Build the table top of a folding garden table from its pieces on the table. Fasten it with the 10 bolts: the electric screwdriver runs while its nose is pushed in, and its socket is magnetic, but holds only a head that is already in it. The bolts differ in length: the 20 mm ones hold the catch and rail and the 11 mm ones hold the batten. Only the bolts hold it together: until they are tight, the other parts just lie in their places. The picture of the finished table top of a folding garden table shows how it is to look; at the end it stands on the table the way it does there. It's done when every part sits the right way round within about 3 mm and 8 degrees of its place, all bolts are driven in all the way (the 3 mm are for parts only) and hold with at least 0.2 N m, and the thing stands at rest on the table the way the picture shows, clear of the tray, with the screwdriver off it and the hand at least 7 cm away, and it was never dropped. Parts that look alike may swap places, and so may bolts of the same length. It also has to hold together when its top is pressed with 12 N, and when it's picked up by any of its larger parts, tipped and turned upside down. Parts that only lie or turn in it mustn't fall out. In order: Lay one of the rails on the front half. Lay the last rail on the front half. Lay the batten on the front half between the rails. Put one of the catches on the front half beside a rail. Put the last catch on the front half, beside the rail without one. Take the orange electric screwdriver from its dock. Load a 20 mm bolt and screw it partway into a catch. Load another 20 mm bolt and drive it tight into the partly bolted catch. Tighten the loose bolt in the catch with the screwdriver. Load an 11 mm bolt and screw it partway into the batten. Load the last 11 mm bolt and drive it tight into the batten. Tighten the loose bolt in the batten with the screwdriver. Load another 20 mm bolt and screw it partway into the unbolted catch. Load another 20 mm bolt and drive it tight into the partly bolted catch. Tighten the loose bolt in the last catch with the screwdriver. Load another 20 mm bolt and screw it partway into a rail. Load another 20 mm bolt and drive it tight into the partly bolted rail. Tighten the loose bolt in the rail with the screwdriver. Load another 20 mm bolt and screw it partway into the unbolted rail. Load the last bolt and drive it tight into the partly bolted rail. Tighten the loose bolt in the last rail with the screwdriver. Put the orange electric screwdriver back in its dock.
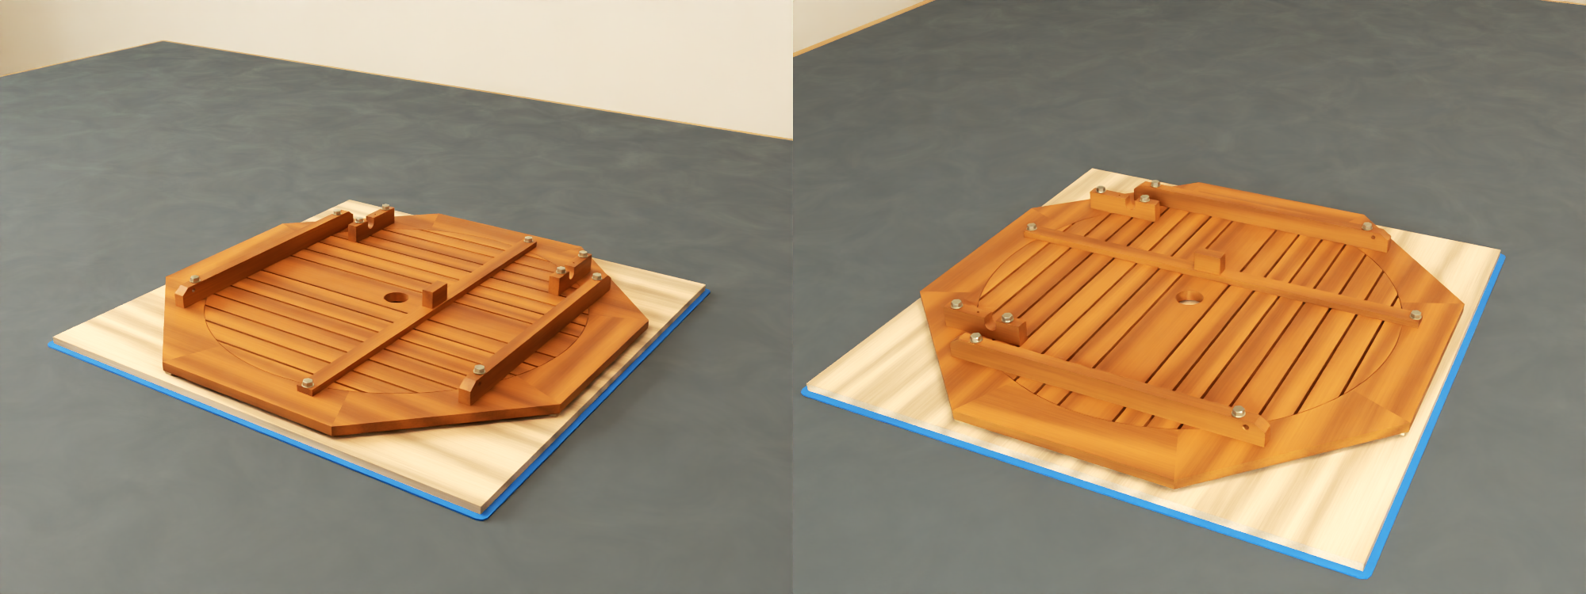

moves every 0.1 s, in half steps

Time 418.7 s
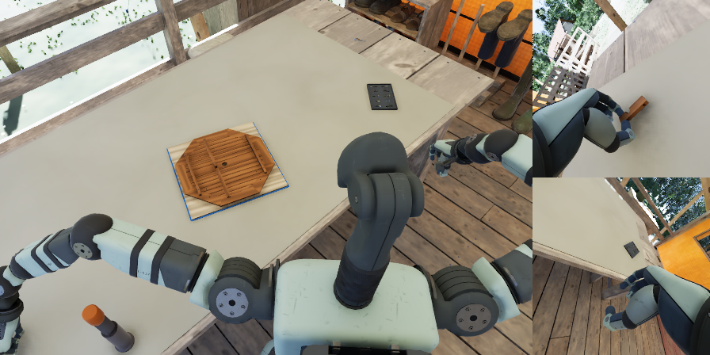C551 R606710425500600500489500599030t514511600i512571602m506537562r492534555e643648342 L332744318501600500527500596003t514473590i515451591m505462553r492464547e405664348

Rt500476507i501521504
Rt498483501i501511500
Ri501505499
Rt499496499
Li501507496
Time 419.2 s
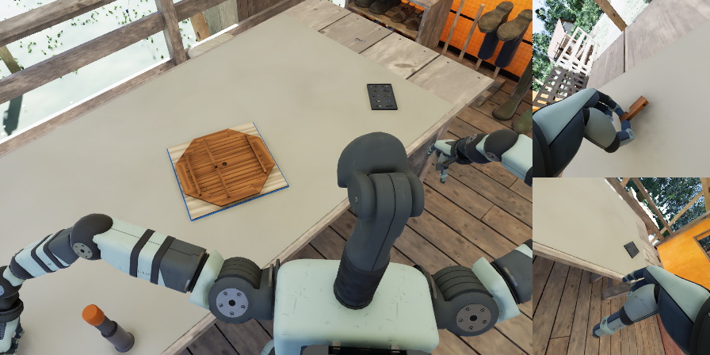C551 R606710425500600500489500599060t513490603i513588604m506537562r492534555e643648342 L332744318501600500527500596003t514473590i515451591m505462553r492464547e405664348

Ri500501500
hold
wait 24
Rt500502501i500498501 L502496498
R500500498t500505501i500495501 L502488498
